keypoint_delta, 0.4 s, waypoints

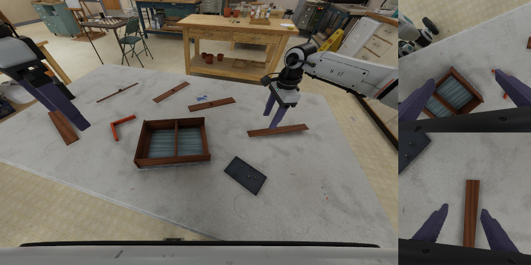R 312 413 422, 6 100 0, 0 0 100, 70. L -339 230 253, 0 100 0, -87 0 50, 128. Base. Head 0 50. Camera 538, 0 77 64, 100 0 0

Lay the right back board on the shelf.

R534534522511501504494500503 L500500500 B500500500
